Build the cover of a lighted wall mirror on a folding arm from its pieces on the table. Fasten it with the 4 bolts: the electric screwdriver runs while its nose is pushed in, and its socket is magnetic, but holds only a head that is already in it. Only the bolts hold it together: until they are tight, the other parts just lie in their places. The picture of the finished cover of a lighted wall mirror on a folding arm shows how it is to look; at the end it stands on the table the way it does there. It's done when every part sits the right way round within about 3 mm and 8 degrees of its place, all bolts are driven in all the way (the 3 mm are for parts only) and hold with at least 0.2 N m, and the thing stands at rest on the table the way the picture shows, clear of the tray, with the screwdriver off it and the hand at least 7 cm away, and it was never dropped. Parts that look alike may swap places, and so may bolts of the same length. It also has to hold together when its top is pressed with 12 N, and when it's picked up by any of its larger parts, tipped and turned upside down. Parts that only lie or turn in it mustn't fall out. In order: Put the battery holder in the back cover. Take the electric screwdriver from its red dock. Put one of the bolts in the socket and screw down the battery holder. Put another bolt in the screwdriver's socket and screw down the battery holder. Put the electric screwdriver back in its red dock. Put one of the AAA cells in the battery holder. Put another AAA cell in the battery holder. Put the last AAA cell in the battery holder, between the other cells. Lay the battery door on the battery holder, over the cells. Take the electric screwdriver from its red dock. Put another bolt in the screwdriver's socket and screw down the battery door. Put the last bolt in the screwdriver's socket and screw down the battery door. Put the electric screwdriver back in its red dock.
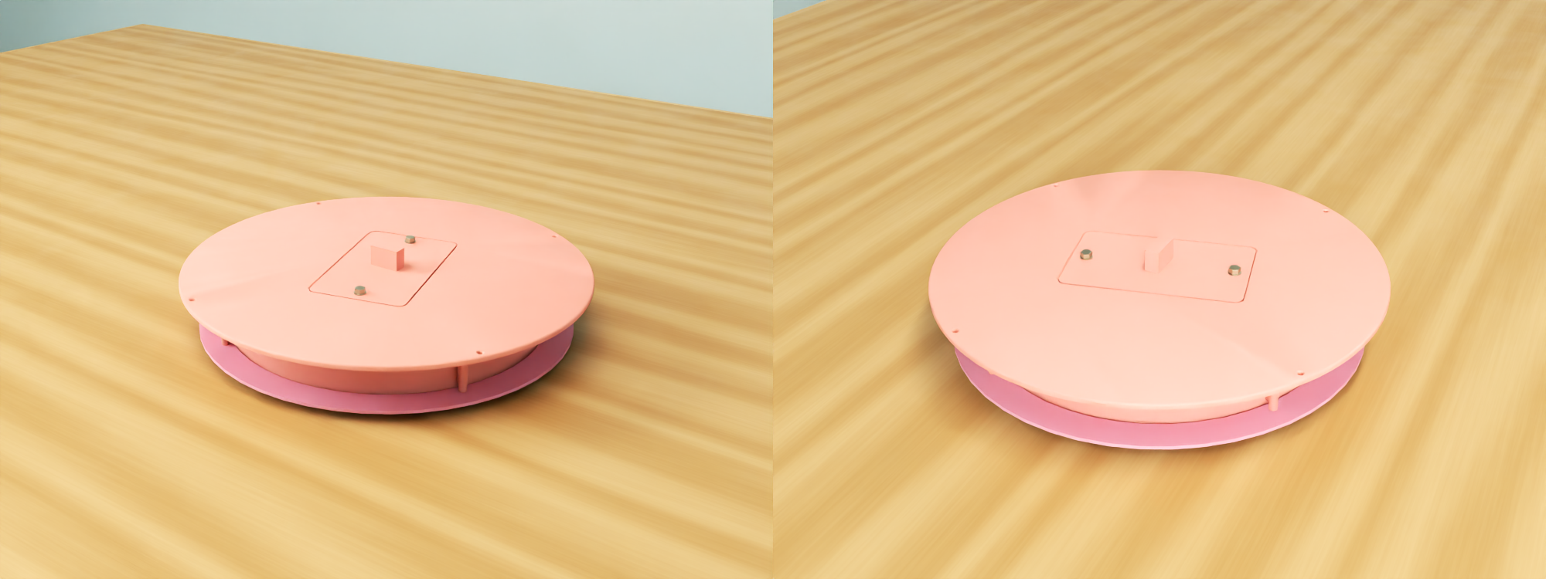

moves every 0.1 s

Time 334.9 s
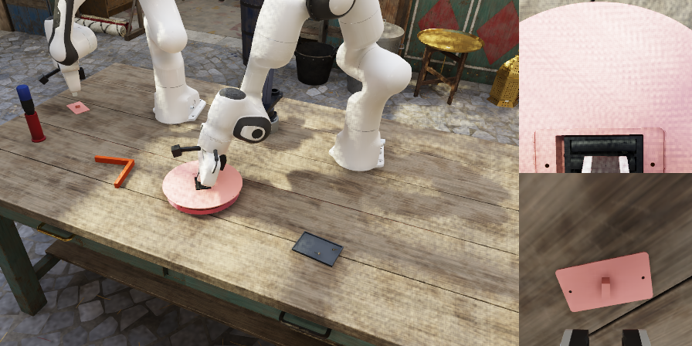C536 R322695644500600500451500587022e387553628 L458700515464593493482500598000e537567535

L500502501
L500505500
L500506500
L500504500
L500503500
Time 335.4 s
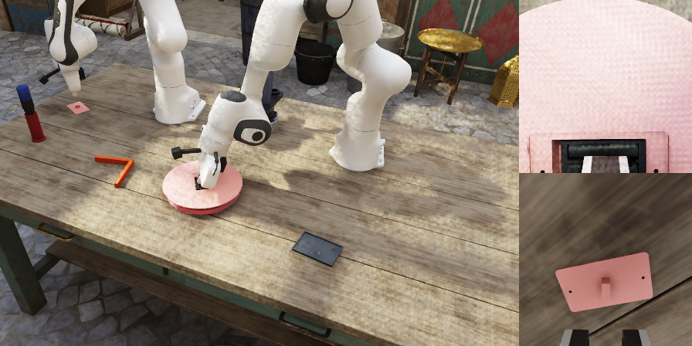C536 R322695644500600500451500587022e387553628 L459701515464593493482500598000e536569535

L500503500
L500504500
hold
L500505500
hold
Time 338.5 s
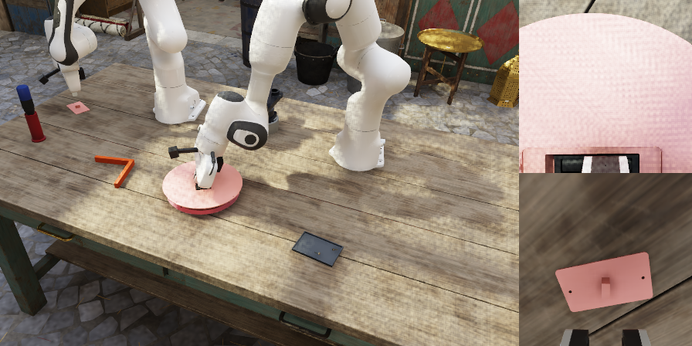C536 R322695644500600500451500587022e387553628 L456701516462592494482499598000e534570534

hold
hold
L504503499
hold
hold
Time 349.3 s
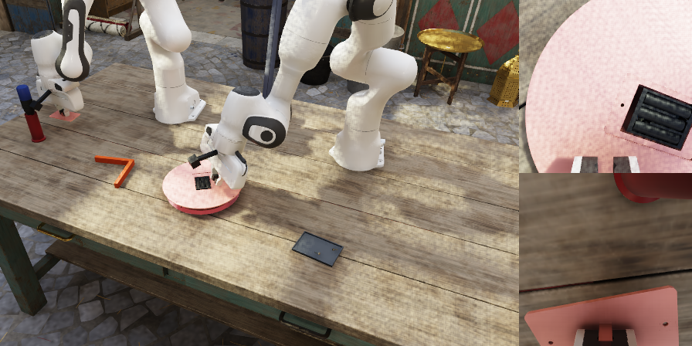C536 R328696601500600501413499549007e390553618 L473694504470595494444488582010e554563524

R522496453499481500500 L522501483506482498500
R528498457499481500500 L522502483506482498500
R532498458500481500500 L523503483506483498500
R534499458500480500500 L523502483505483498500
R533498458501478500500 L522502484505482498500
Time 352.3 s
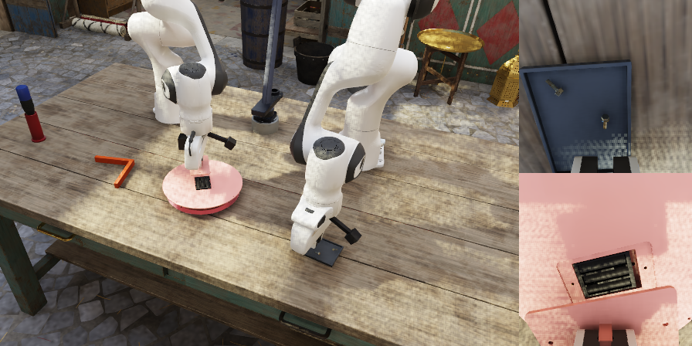C536 R460687515500600500495500400007e423557593 L539703453499600501444500417010e574562514

L501507500
R501502500 L500502500
R500500500500500500500 L500500500499500500500
L499500500
hold
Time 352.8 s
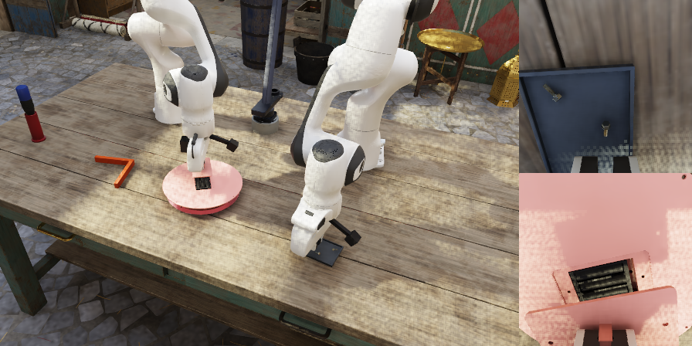C536 R461688514500600500495500400007e423558591 L539704453500600500444500417010e573564513

hold
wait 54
R500501500
R500506500
R501512501501500500500
R501520502502499500500
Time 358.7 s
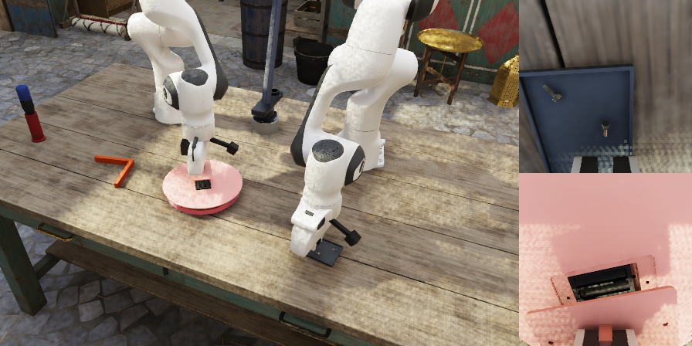C536 R461691515500600501496501400007e423559589 L539704453500600500444500417010e573563513

R502524501
R501522501501500500500
R501515501
R501509501
R500506501
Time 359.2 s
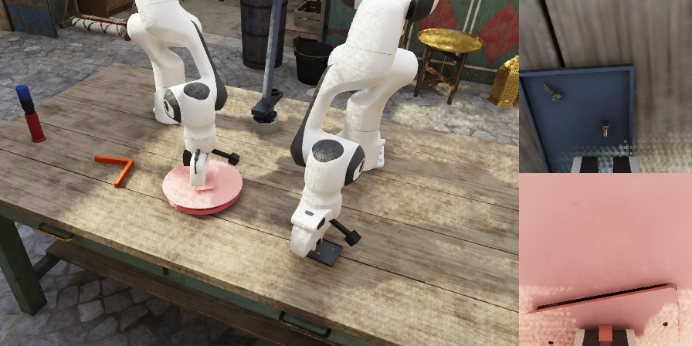C536 R462700515500600502496502400007e423564582 L539704453500600500444500417010e573563513

R500505500
R500504500
R500503500
R500503500501500500500
R500504500
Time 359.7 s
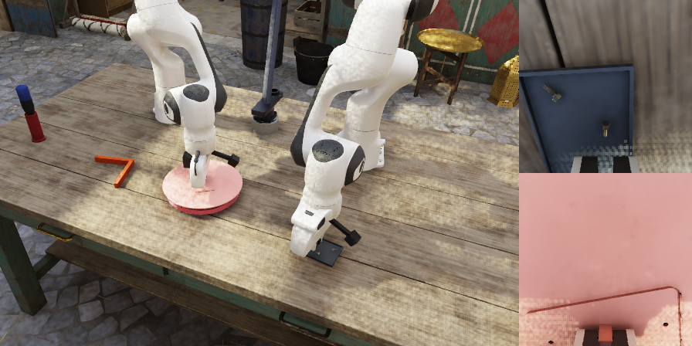C536 R462701515501600502496502400007e423565581 L539704453500600500444500417010e573564513

hold
R499504500
R498504500
R497504500
R496504500
R497504500
R499504500
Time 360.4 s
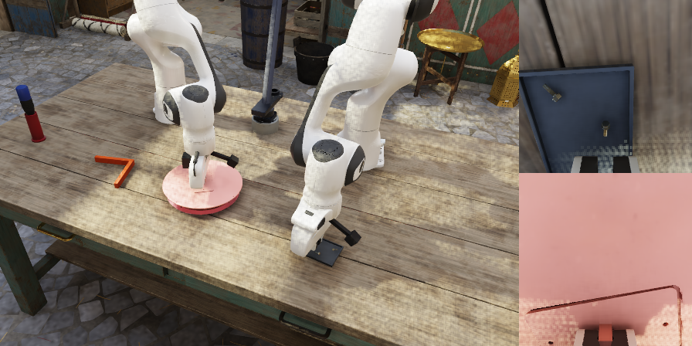C536 R461701515500600502496502400007e423565581 L539704453500600500444500417010e573564513

hold
R501503499
R501503499499500499500
R501503498
R501503498499500499500
R501502498499500500500
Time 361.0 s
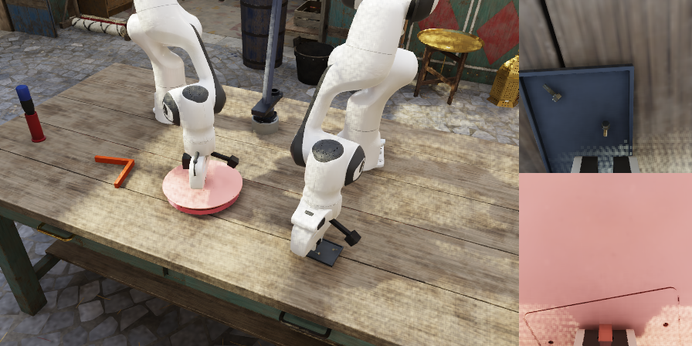C536 R461702514501600501496501400007e423565581 L539704453500600500444500417010e573564513

hold
R500503499
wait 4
Re493503496
hold
hold
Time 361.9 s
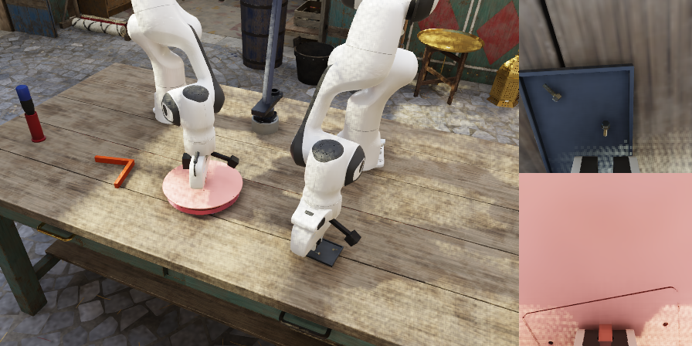C536 R461702514500600500496500400007e422566580 L539704453500600500444500417010e573564513

hold
R500503499500500499514
R500503499500500499513
hold
R500502500500500500500
R500500500
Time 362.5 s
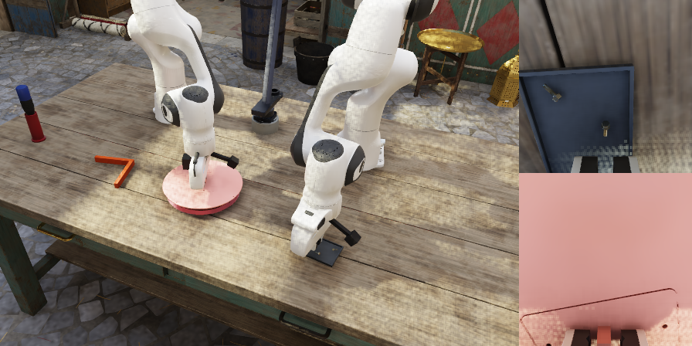C536 R461702514501600500496500400020e421566580 L539704453500600500444500417010e573564513

R500500500
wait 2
R500500500500500500503
R500500500500500500503
R500500500500500500503
R500500500500500500503
R500500500500500500495
R500500500
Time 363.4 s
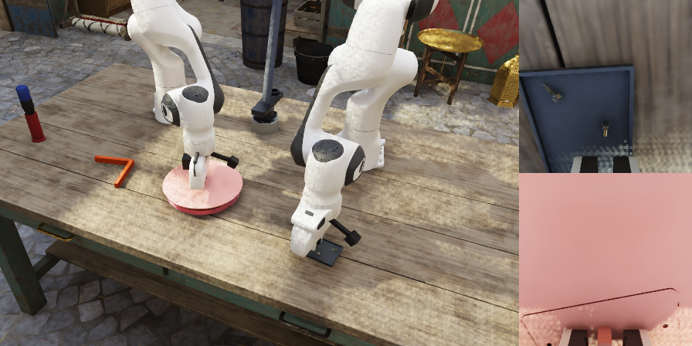C536 R461702514501600500496500400023e421566580 L539704453500600500444500417010e573564513

hold
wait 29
R500500500500500500505
R500497500
R500493500
R500489500
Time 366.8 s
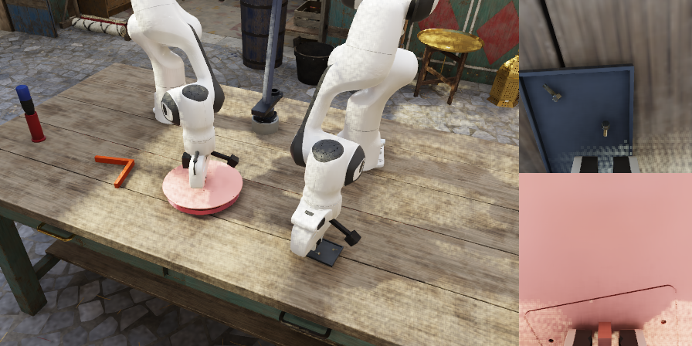C536 R461701514501600500496500400019e421565581 L539704453500600500444500417010e573564513

R500486500500500500504
R500480500500500500497
R501474500
R500475500
R500481501
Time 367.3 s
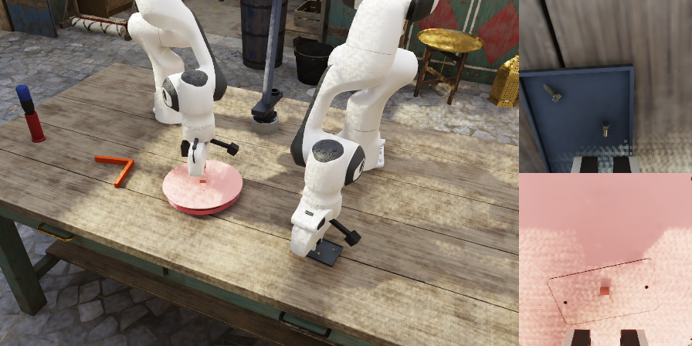C536 R461690514501600500496500400020e421559588 L539704453500600500444500417010e573564513

R500490501
R501496500
hold
hold
hold
R500500500
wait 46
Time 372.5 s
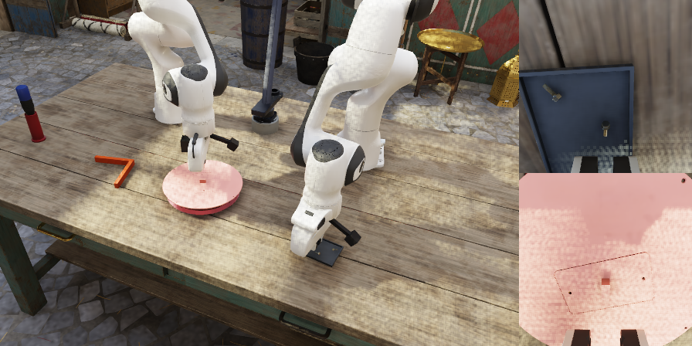C536 R461687514501600500496500400020e421558590 L539704453500600500444500417010e573564513

R498500500500500500540
R493499502500500500540
R485497505500501500540
R474494511500502500540
R464493517500502500528
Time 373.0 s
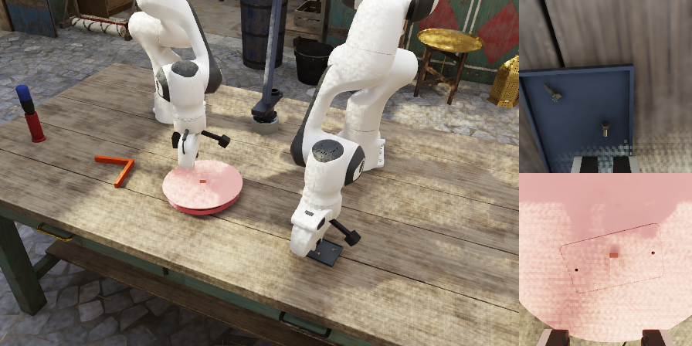C536 R455686517501600500495500400048e420556594 L539704453500600500444500417010e573564513

R458491521500502500500
R455491523501502500500
R453489522501502500500
R451489520501503500500
R450487519500503500500
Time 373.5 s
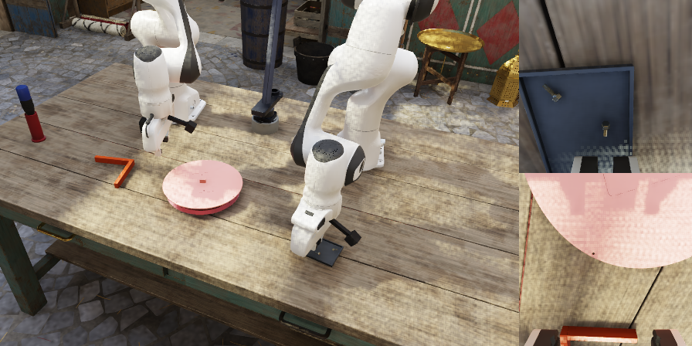C536 R428680528501600500491500400062e421549610 L539704453500600500444500417010e573564513

R450487519500503501500
R451488518500503501500
R451489516
R449488515501502500500
R448488515501503500500
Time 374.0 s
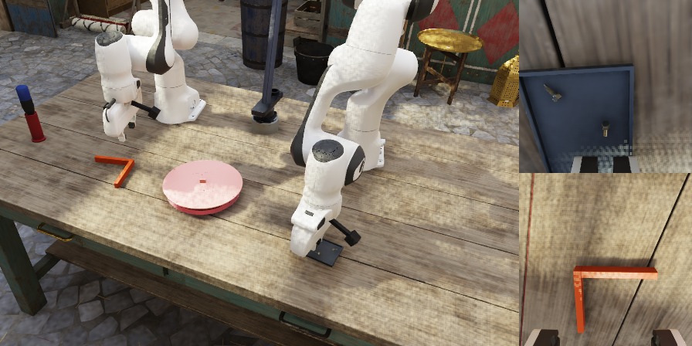C536 R404674536501600500487500401062e423547623 L539704453500600500444500417010e573564513

R449488515501503501500
R450489516501503501500
R451489519500503501500
R452490523500503501500
R453490524500503501500
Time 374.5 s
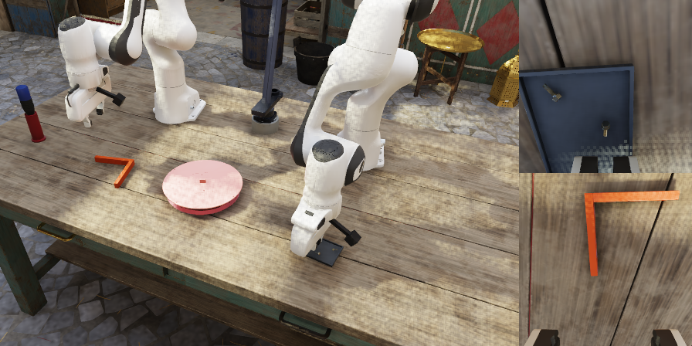C536 R375668547501600500482500402062e422546628 L539704453500600500444500417010e573564513

R453490524500503500500
R454489525501503500500
R456490527501503501500
R456491528
R455491528500502501500
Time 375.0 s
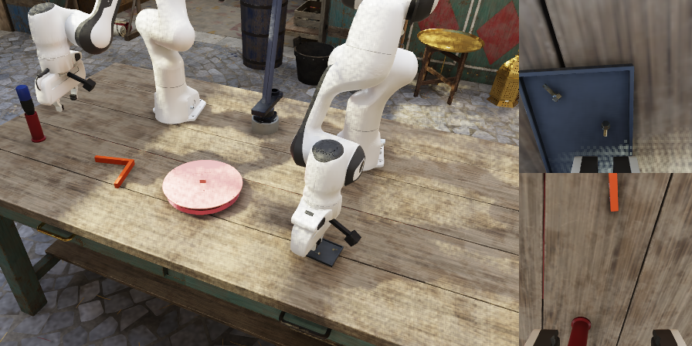C536 R354663560500600500478500402062e420546632 L539704453500600500444500417010e573564513

R454490528500503500500
R454489528501503500500
R454489528501503501500
R455488526500503501500
R454488524500503500500
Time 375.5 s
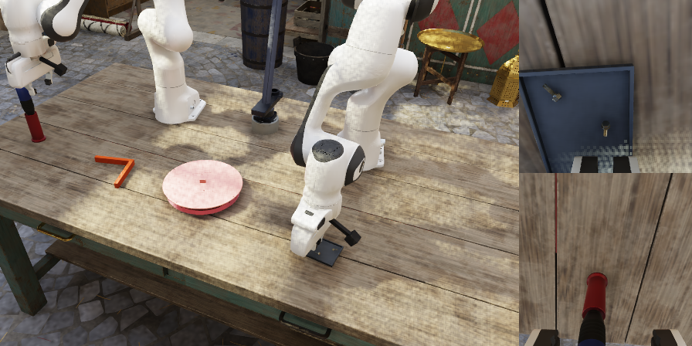C536 R327657575500600500473500404062e414546632 L539704453500600500444500417010e573564513

R454488522500503500500
R457489521
R464491518500502501500
R475494514
R486496508
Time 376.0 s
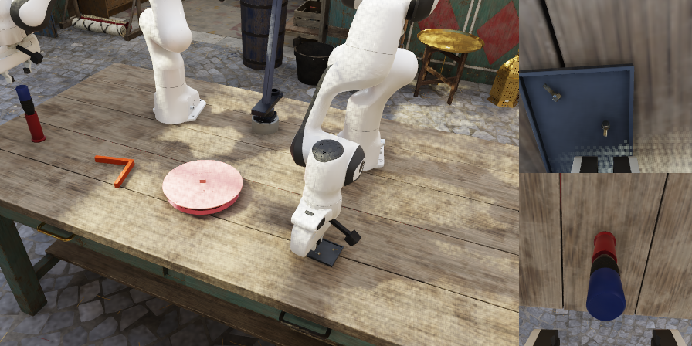C536 R309652584501600500470500405062e406548628 L539704453500600500444500417010e573563513

R494498504
R498500501
hold
hold
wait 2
R500500500500501500500
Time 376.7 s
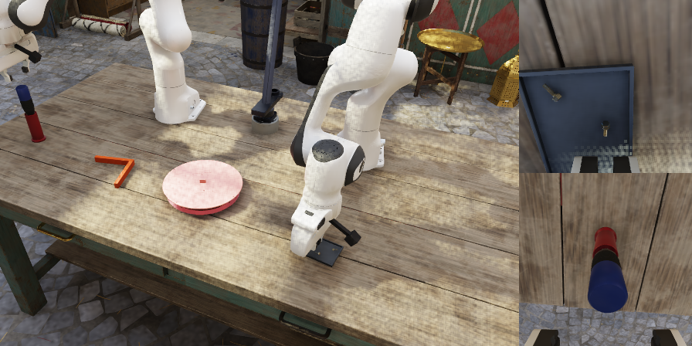C536 R307652585500600500470500405062e405548628 L539704453500600500444500417010e573564513

hold
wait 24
R500500500500500500496
R501504499
R501510498
R501518498
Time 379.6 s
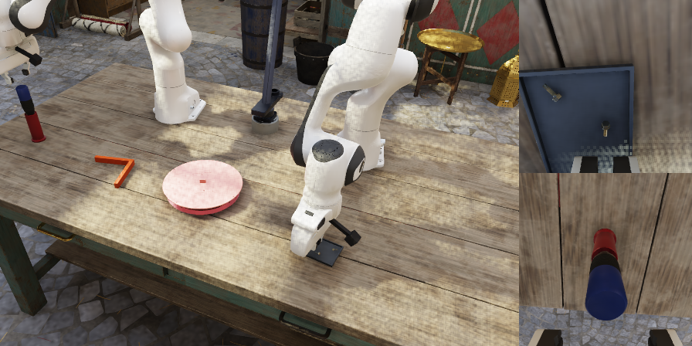C536 R307655585500600500469500405058e404548628 L539704453500600500444500417010e573564513

R500523499
R500525500
R499523500
R500522500
R501522500
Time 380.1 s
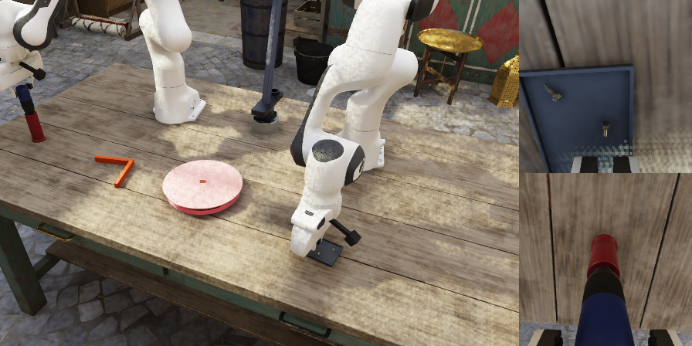C536 R307667585500600500469500405058e398550623 L539704453500600500444500417010e573563513

R501519500
R500515500
R499508500
hold
R500501501500500500460
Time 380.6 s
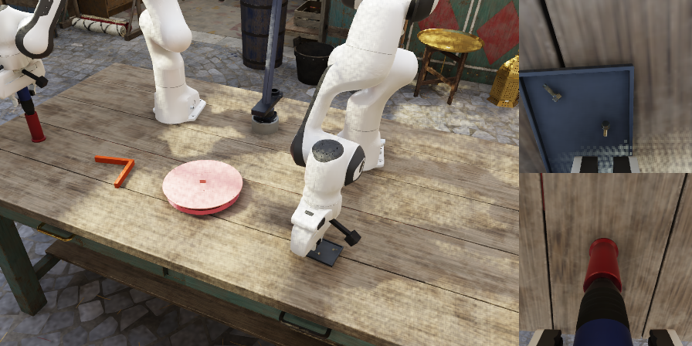C536 R307672584500600500469500405058e395551620 L539704453500600500444500417010e573564513

R500501501500500500460
R500501500500500500460
R500501500500500500460
hold
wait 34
L500501500
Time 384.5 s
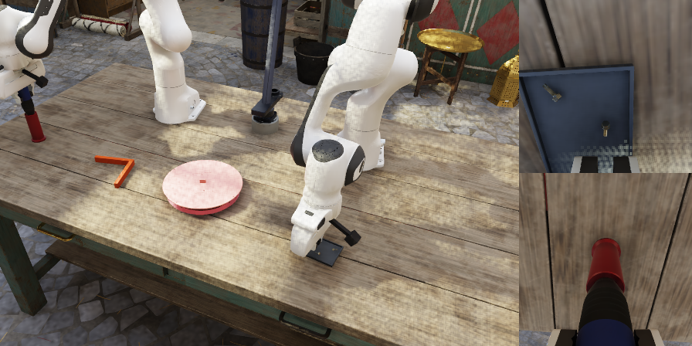C536 R307672585501600501469501405037e395551620 L539704453500600500444500417010e573564513

L500504500500501500500
L500508501500503500500
L500511501500503500500
L501511501500502500500
L501508500
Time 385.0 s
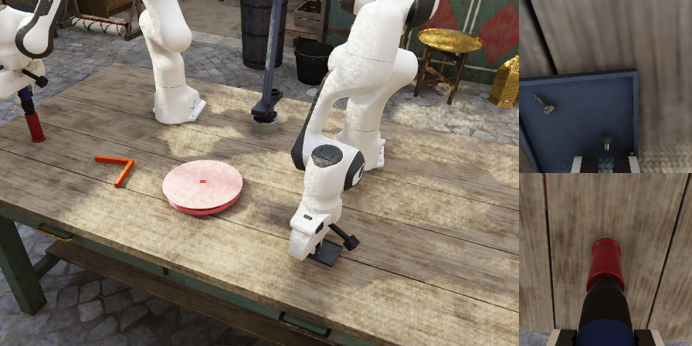C536 R307672585501600501469501405037e395551620 L540708453500600500441500419010e573566510

L500506500500501500500
L499504500
hold
L500500500
L500500500500500500497
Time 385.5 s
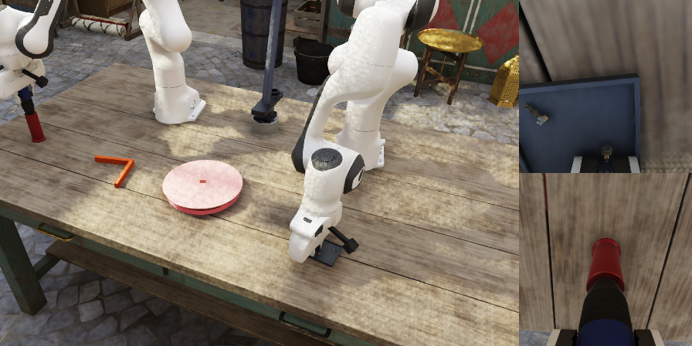C536 R307672585501600501469501405037e395551620 L539710453500600500441500419010e572567509

L500500500500500500509
hold
L500500500500500500497
L500500500500500500497
hold
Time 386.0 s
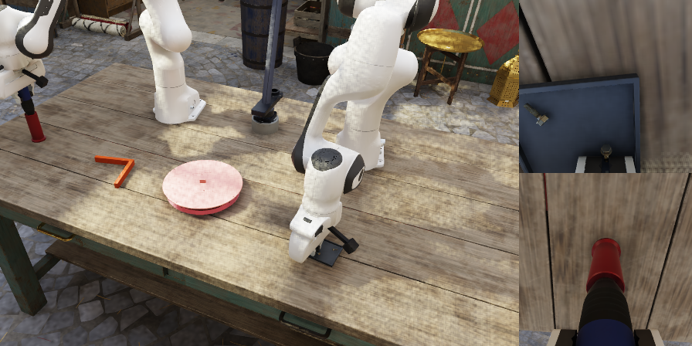C536 R307672585501600501469501405037e395551620 L539710453500600500441500420003e572567509

hold
L500500500500500500497
hold
hold
L500500500500500500509
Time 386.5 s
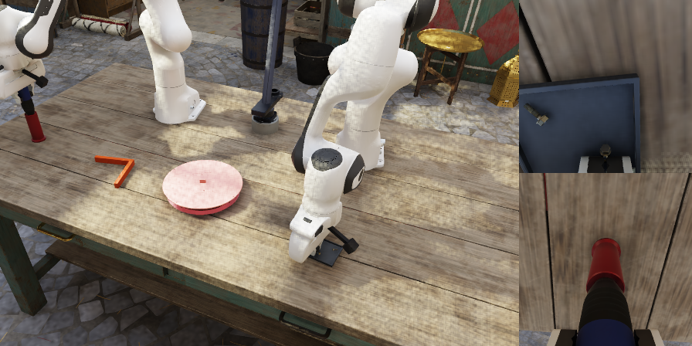C536 R307672585501600501469501405037e395551620 L539710453500600500441500420002e572567509

hold
hold
hold
hold
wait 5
Le509501497
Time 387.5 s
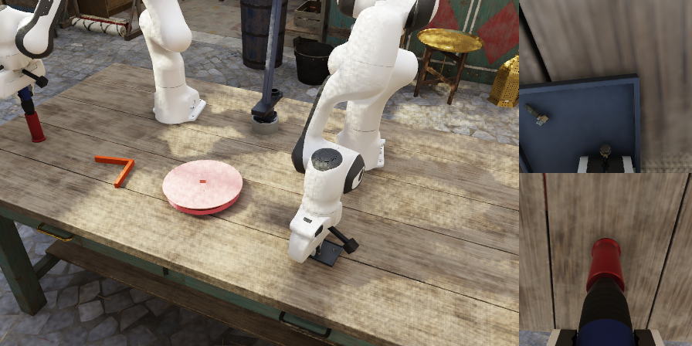C536 R307672585501600501469501405037e395551620 L539710453500600500441500420003e572567509

hold
hold
L500500500500500500500
hold
hold
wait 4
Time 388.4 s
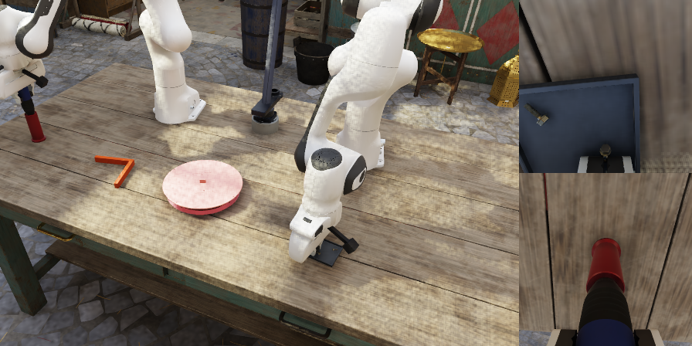C536 R307672585501600501469501405037e395551620 L539710453500600500441500419003e574567508

R500496498 L500496500
R500489497 L499489500500499500500
R500480497 L498480502502494502500
R500473498 L496473505505487504500
R500467500 L493476509508478507500
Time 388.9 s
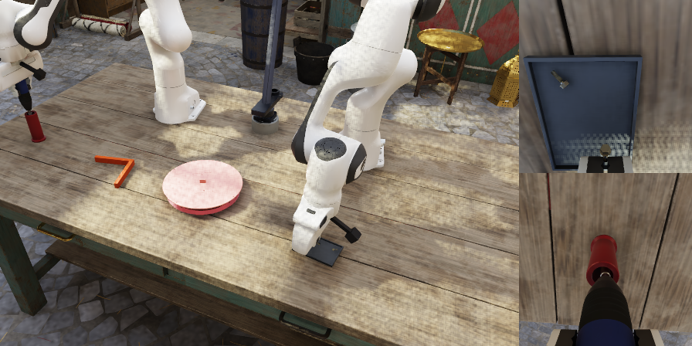C536 R308664584500600500469500405037e399550623 L538701454496600504452501412003e577563513

R500460500 L490484513511471509500
R499455499 L489492515512468510500
R498453498 L488495515513467510500
R502457496 L488496516514467510500
R507464494 L488496515516467509500
